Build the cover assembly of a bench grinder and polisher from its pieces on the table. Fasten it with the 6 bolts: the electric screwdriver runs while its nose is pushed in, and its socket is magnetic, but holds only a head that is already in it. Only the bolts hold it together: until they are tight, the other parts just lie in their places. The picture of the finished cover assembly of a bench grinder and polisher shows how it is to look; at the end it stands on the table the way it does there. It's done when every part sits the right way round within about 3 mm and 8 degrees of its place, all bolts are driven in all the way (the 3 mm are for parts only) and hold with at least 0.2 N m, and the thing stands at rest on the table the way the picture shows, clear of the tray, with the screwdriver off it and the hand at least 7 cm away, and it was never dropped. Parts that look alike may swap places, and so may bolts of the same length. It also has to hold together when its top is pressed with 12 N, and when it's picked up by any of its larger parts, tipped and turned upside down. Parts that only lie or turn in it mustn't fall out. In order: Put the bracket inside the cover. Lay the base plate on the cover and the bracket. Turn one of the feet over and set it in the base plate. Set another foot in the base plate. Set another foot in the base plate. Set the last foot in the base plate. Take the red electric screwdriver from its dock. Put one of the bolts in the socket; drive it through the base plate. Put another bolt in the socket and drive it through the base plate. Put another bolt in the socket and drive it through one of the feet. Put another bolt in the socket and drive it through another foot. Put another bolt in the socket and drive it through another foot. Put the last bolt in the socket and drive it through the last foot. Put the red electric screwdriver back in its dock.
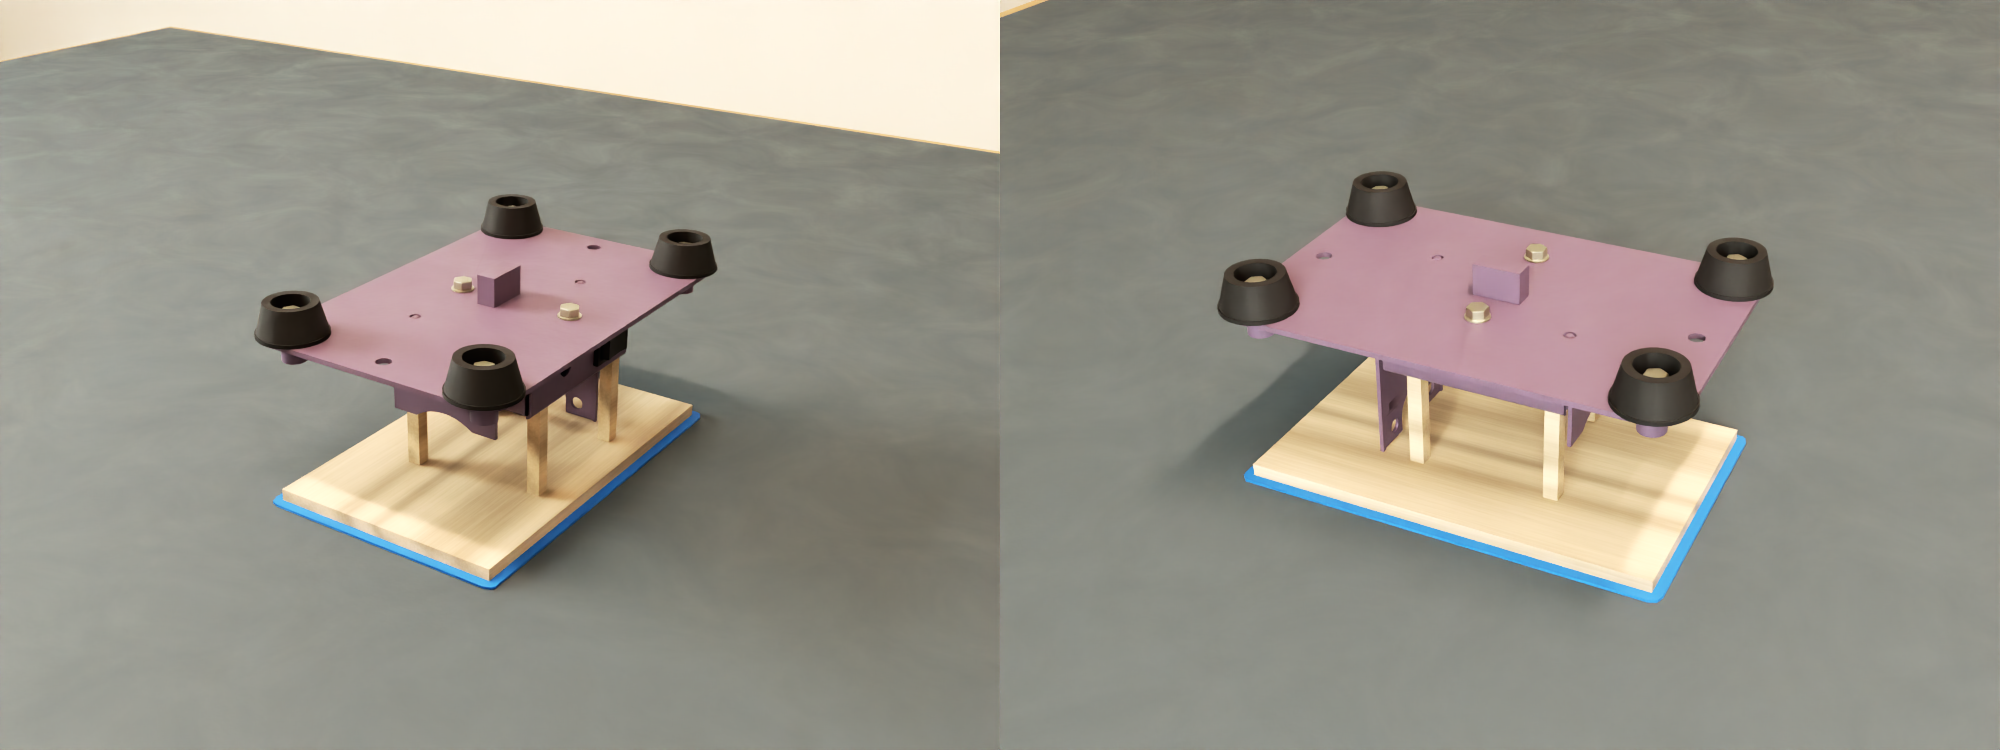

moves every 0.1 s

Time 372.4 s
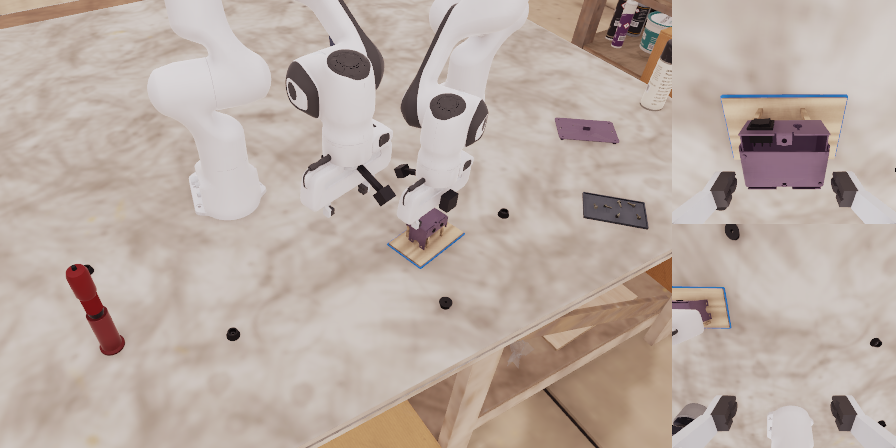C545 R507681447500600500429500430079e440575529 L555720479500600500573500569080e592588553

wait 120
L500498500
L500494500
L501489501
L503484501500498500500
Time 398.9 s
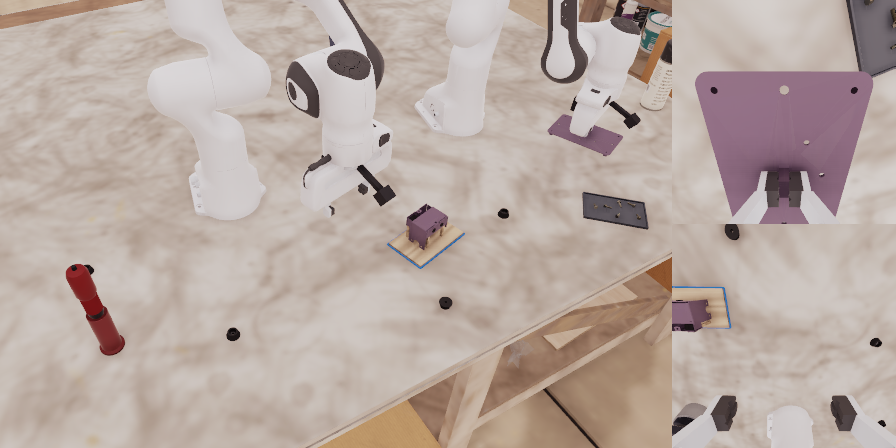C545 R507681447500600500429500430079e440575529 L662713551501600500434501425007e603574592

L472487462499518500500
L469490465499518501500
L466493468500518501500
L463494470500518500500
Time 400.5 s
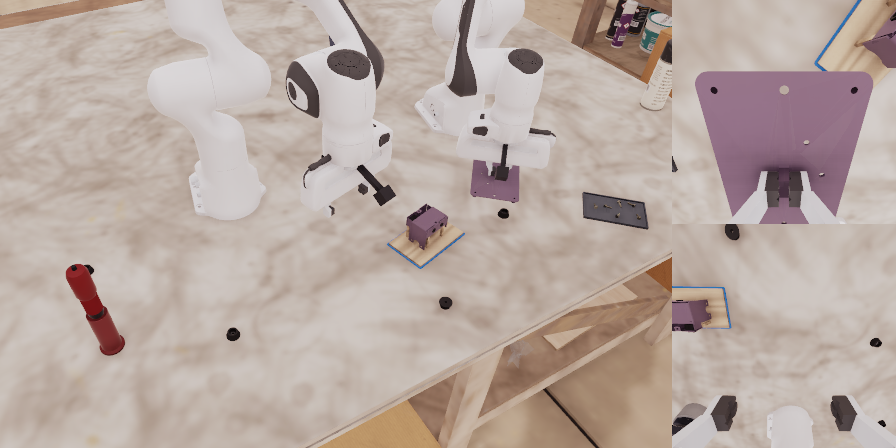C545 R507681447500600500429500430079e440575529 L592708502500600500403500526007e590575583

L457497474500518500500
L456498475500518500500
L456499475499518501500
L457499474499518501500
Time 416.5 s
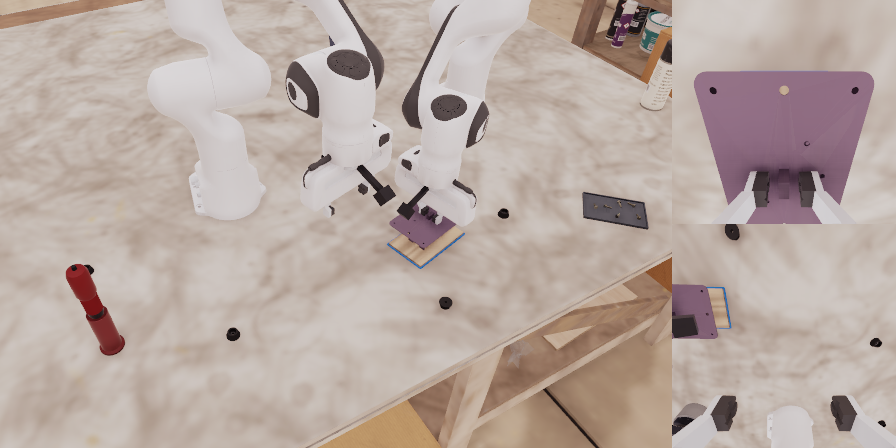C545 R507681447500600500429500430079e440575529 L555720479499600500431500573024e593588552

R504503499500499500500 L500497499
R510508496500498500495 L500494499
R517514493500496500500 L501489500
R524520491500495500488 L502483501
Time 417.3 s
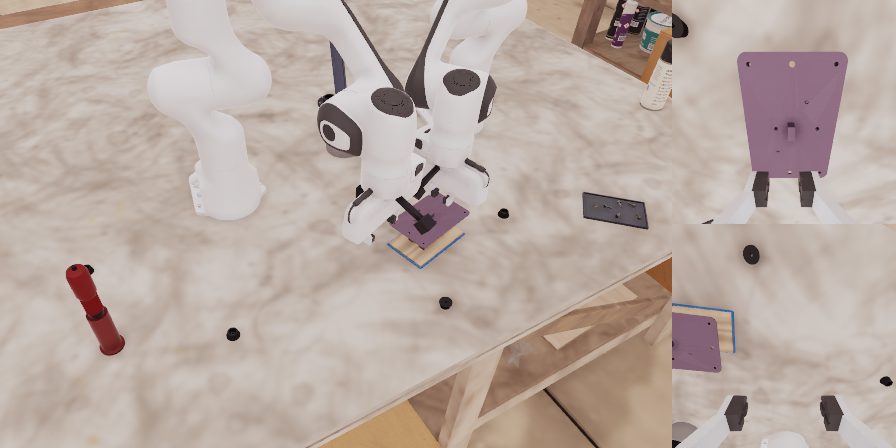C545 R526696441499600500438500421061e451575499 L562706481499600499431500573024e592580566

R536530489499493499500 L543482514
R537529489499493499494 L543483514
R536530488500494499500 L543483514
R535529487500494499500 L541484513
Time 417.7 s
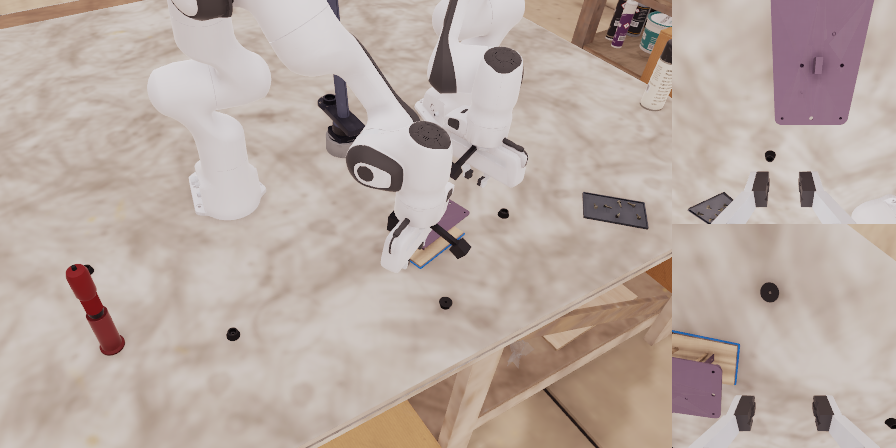C545 R541709436499600500446500416048e460585477 L580699488499600499431500573024e590575580

R535529486500493499500 L536487512
R534526487499493499500 L529491509
R528523490499495499500 L518494506
R522517494499496499503 L510496503
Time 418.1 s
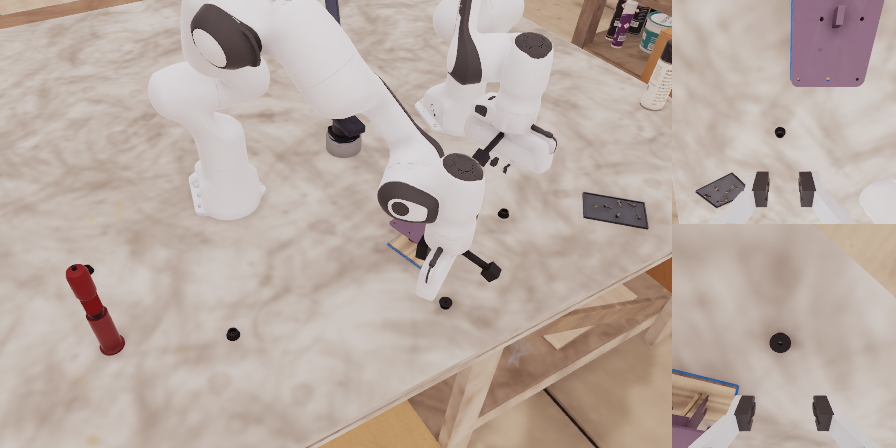C545 R555720431500600500454500411048e470597465 L592694492499600499431500573024e588574587

R514511496499497499500 L504498502
R508506497
R503502499500499500495 L500500500
R500500500500500500500
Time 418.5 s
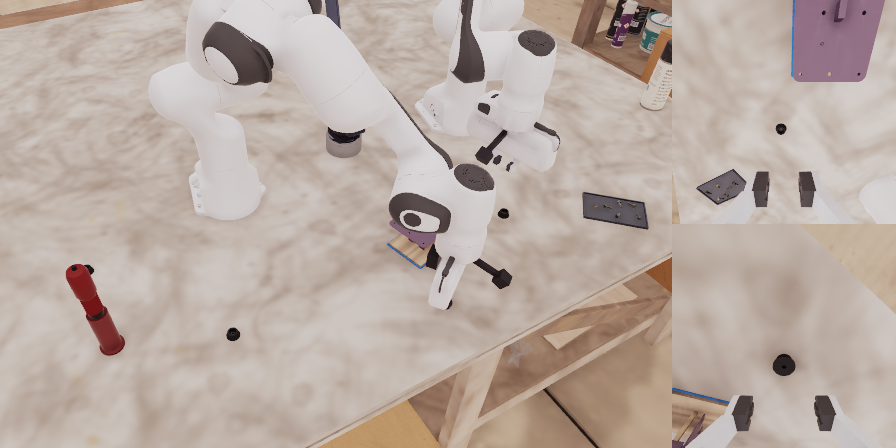C545 R560723430500600500457500410051e473601463 L594694492499600500431500573024e587574588

hold
hold
hold
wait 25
R500501500
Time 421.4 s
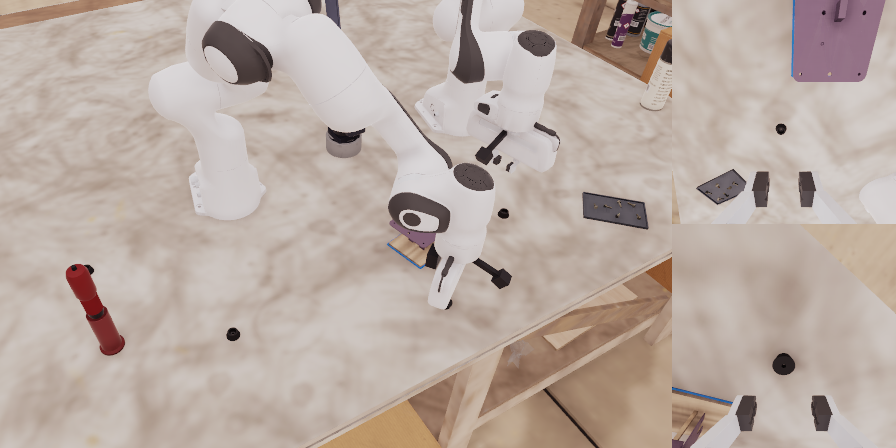C545 R560723430500600500457500410046e473600463 L594694492499600500431500573024e587574588

R501503500
R501508500
R500513500
R500516500
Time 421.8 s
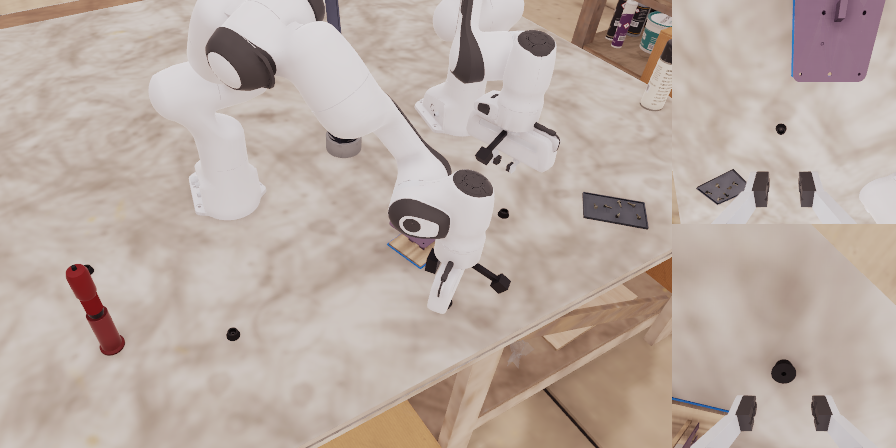C545 R560727430500600500456500410046e475602462 L594694492499600500431500573024e587574588

R501518500
R500518500
R500516500
R500511500
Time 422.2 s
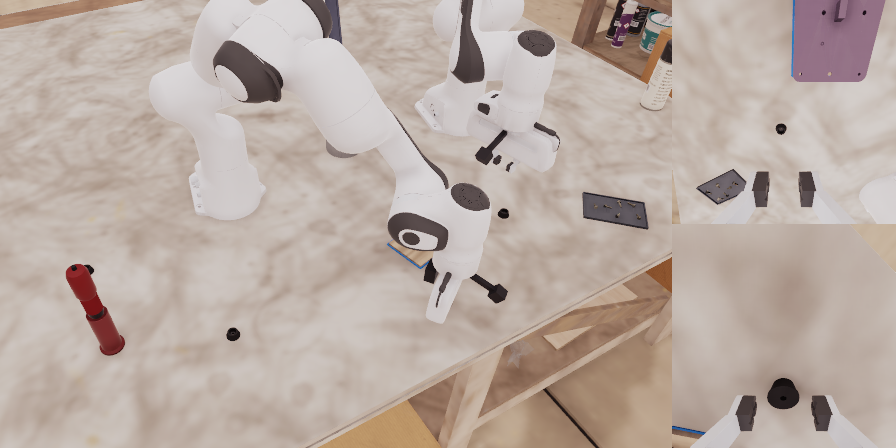C545 R560735430500600500457500410046e477607460 L594694492499600500431500573024e587574588

R500509501
R500506500
R500504500
hold
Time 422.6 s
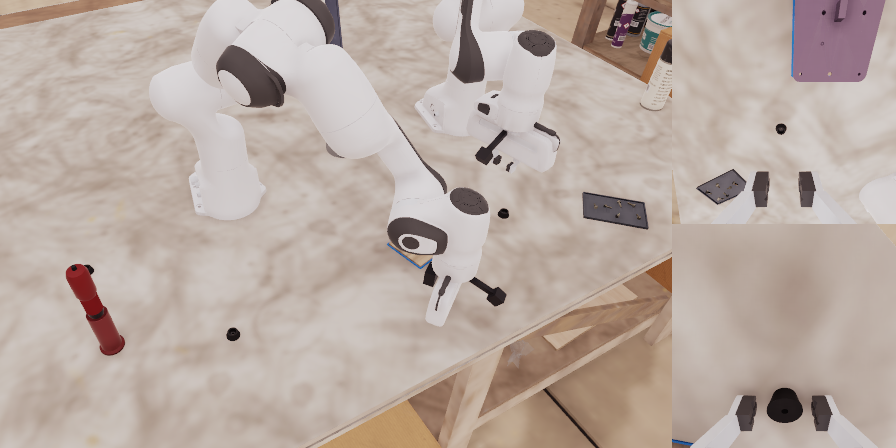C545 R560737430500600500457500410046e478608459 L594694492499600500431500573024e587574588

hold
R500500500500499500468
hold
hold
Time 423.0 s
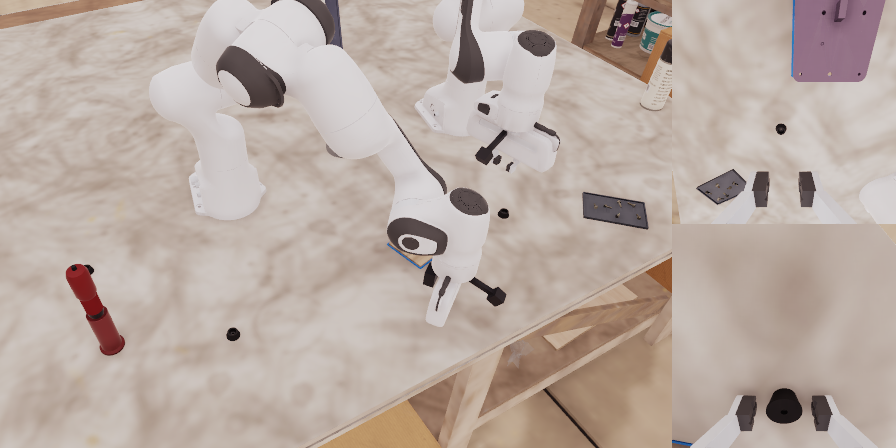C545 R560737430500600500457500409039e478609459 L594694492499600500431500573024e587574588

hold
hold
hold
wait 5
Re509496511
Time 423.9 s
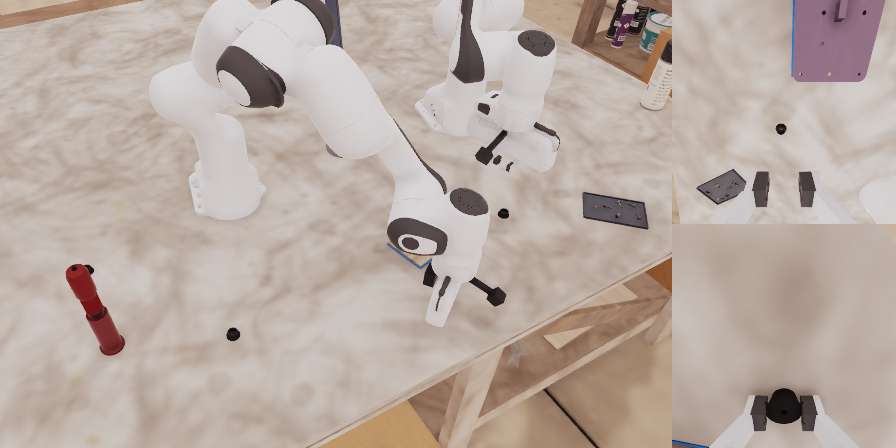C545 R560737430500600500457500410026e478609459 L594694492499600500431500573024e587574588

hold
hold
L500500500
hold
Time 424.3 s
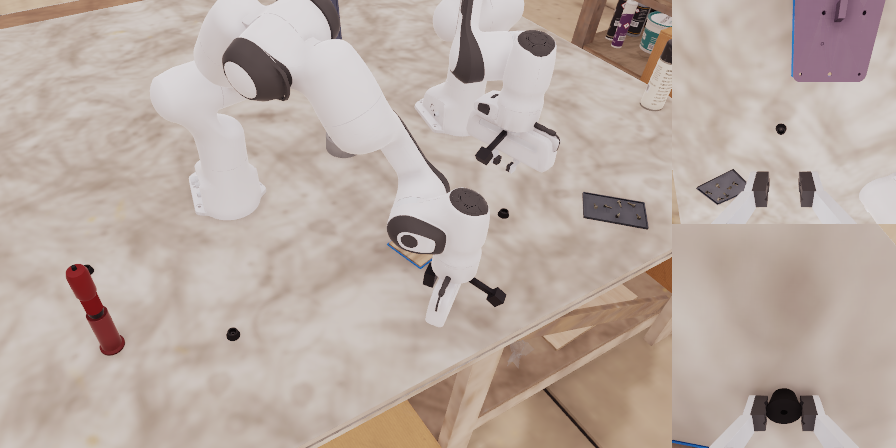C545 R560737430500600500457500410026e481608462 L594694492499600500431500573024e587574588

hold
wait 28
R500499500
R500496500
R500491500
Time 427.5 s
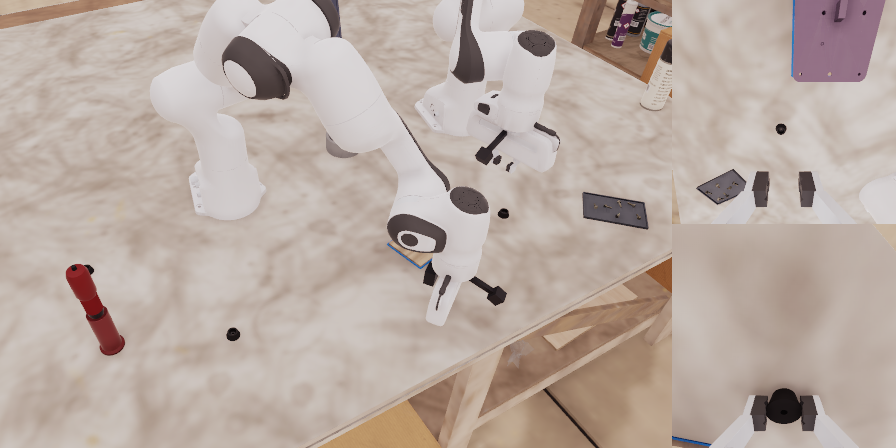C545 R560736430500600500457500409026e480607462 L593694492499600500431500573024e587574588

R500486500
R500484501500502500500
R499483502501506500500
R498484504501510500500
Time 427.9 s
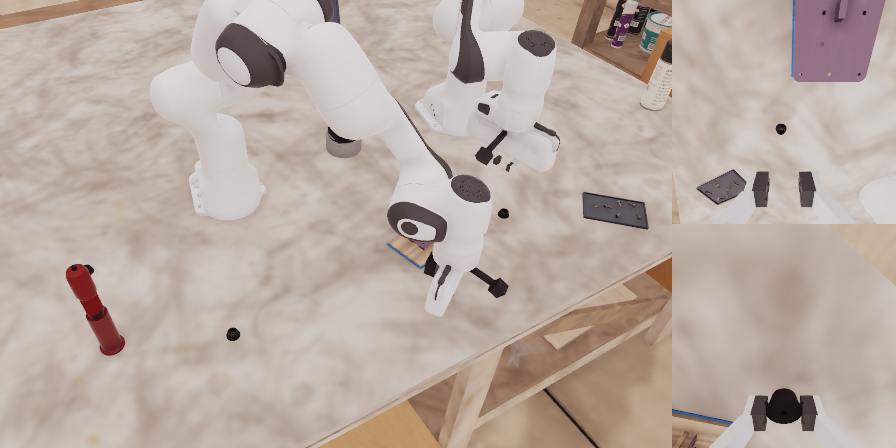C545 R559729431500600500452500412026e478603465 L594694492499600500431500573024e587574587

R497485505501514499500
R496487506501517499500
R495489506501518499500
R496489507502517499500
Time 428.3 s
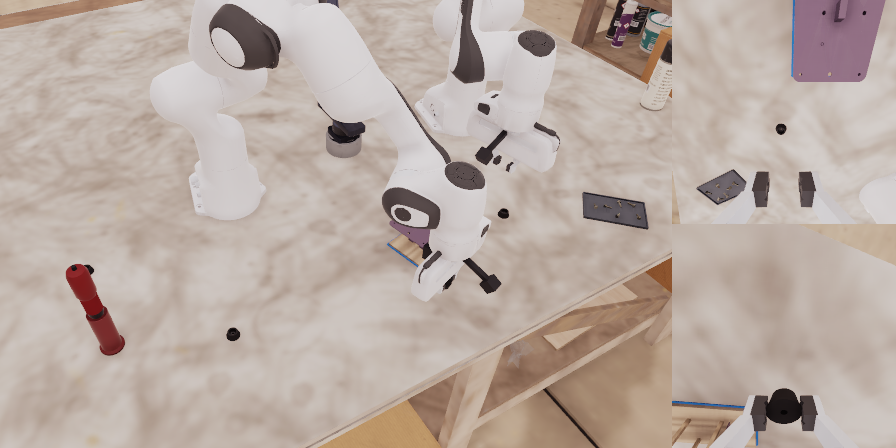C545 R558723434503600501431503428026e476598469 L594694492499600500431500573024e587574587

R495490507502517499500
R495490506502517498500
R495490507503516498500
R495489507503516498500
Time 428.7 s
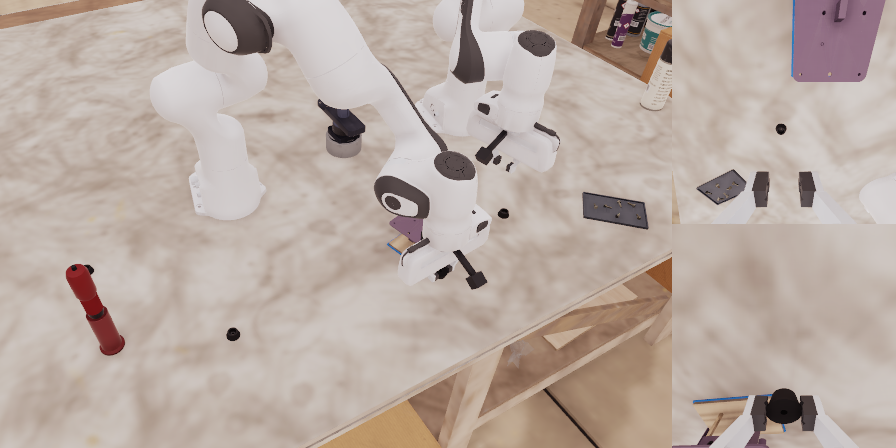C545 R555719436506600504415507448026e473593472 L594694492499600500431500573024e587574587

R496489507503516498500
R496490508504516497500 L500500500500499501504
R496490508505516496500 L499499499499499502500
R496488508505516496500 L496498498498498505503
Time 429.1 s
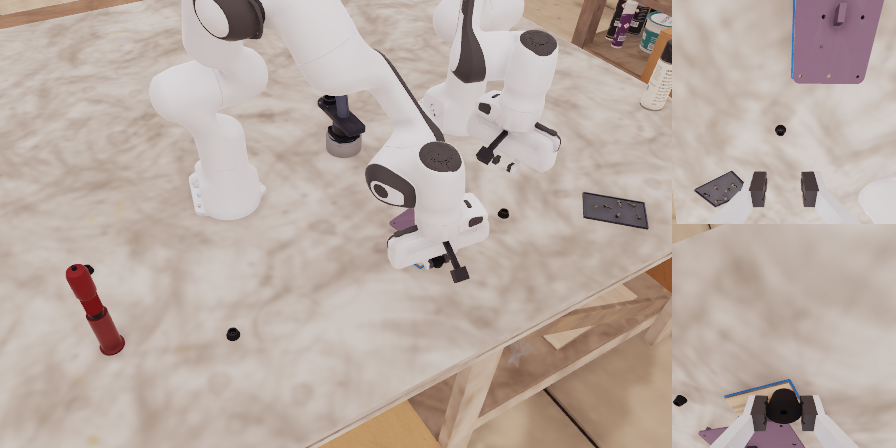C545 R554714440513599508405515472026e469589476 L593694492497600499430499572030e587574588

R495488508506515496500 L492498496497496508500
R496488508507514495500 L489497495496494510507
R495489507507514494500 L487496493495493513500
R496488508508513494500 L487494491494492515507
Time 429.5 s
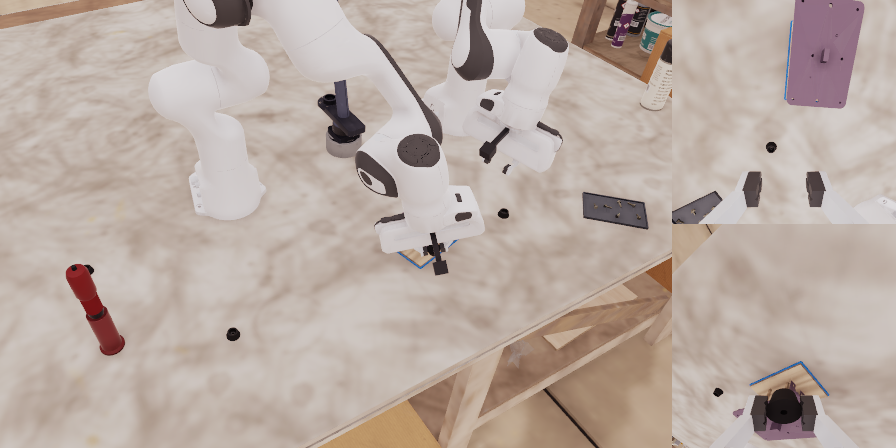C545 R551709443523596513403524496026e464585479 L588692489480598491425491565043e588574588

R496487508509513494500 L486494491495492515500
R497486508509512493500 L485495492495492515500
R496487509510511493500 L485495492495492515500
R496487509511511492500 L486495492495493515500
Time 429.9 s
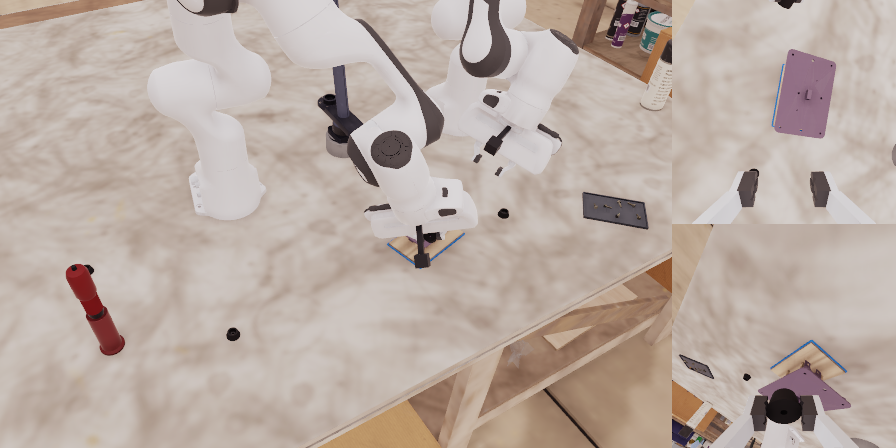C545 R550703447537591521407533518026e459582482 L582690485461590480421478557044e588574588

R495488508511510492500 L486495492495493516500
R495487507511509491500 L486495493496493517505
R495487508512508491500 L485494493497494516500
R496487509513506490500 L486494493497494516500
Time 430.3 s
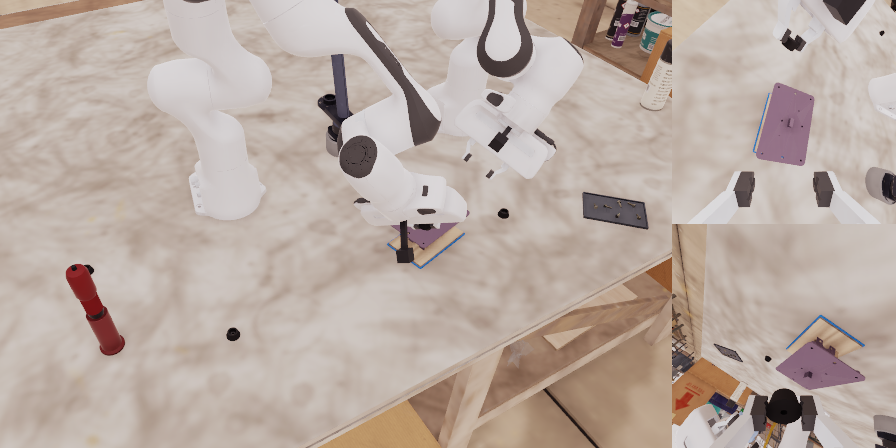C545 R548698451552580530416541536026e455579487 L575687482443577470423463551049e589574586

R496487509513505489500 L487494493497494517497
R496487508513505489500 L487494492497494517500
R497487508513505489500 L487494492498495517507
R497487507512504488500 L487494492498495517500
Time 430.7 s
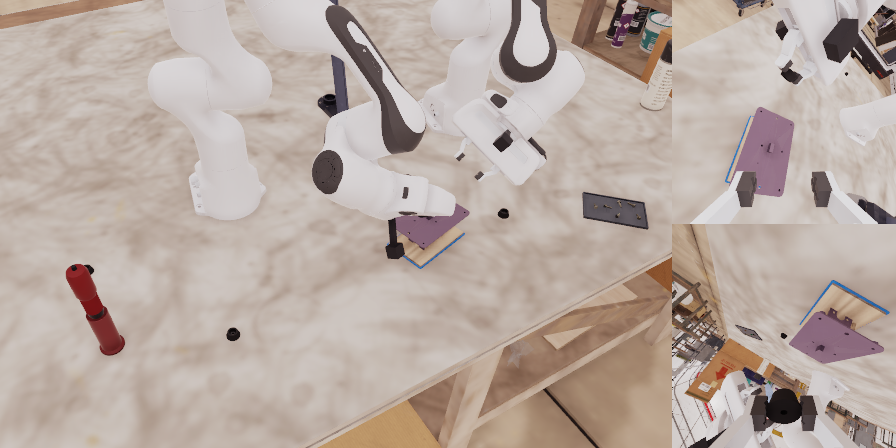C545 R546692455567564538427546551026e452577491 L569685479429559462430446547046e591575583

R495488507512502487500 L487494493498495517500
R495488507512502487500 L487494493499496518500
R495488507512502487500 L487494492499497518500
R495487508511501486500 L487494492499497518500
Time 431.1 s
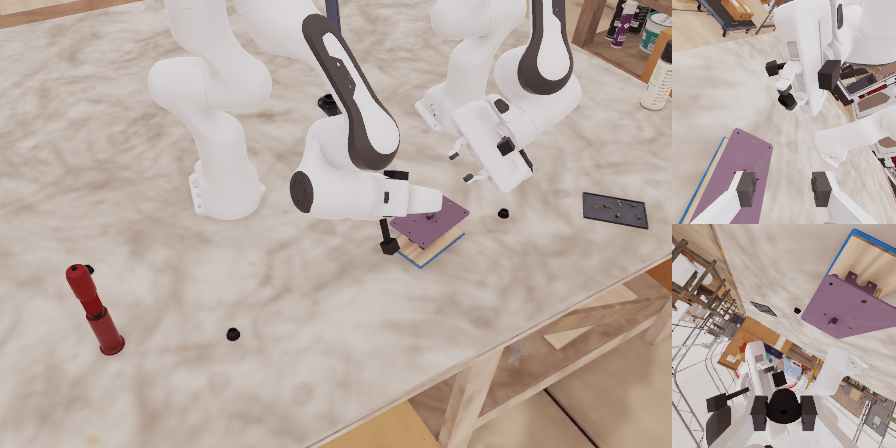C545 R544687458579543544439549562026e450576493 L563682475418538456444430544046e593576578

R495487507511500485500 L487494493499497518500
R495487507511500485500 L488494493499497518500
R496487506511500485500 L488495493499498518500
R496488505511500485500 L489495494499498517500
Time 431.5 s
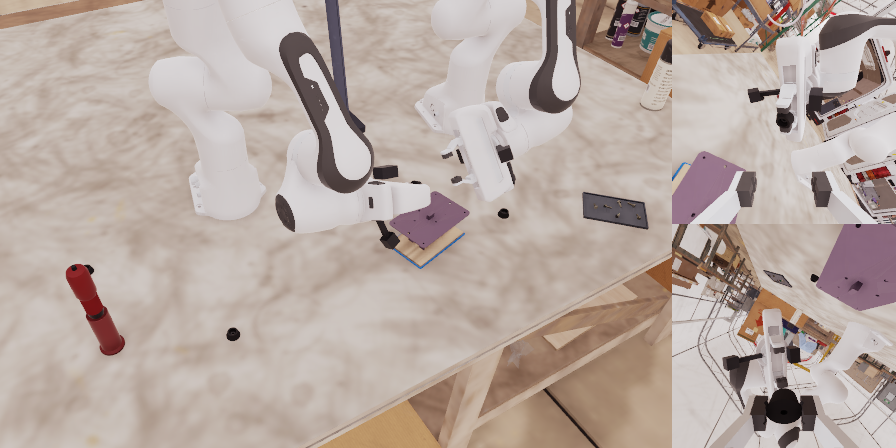C545 R542681461586517548450551570026e449577490 L558679472413514452463418543046e596578571

R496491505509500487500 L490496495499498515500
R496493504507499490500e493505483 L492496496499499511500
R497495503505499493500 L495498497500499508500
L497498498500499505500
